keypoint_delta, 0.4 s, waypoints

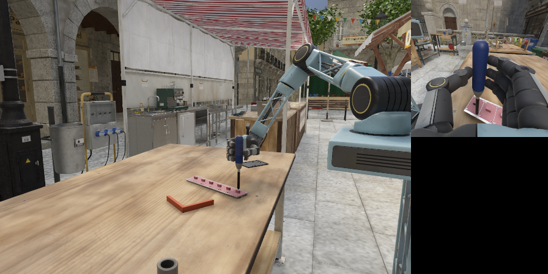R 139 245 1101, -35 0 -94, -94 0 35, 25, tips 0 -26 175, 30 23 177, 0 23 177, -30 23 177. Base. Camera 1177, 0 16 99, 100 0 0

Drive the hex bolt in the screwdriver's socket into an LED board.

R500503500486501505514501495t500523491i500486495m500488496r500487496 B500500500
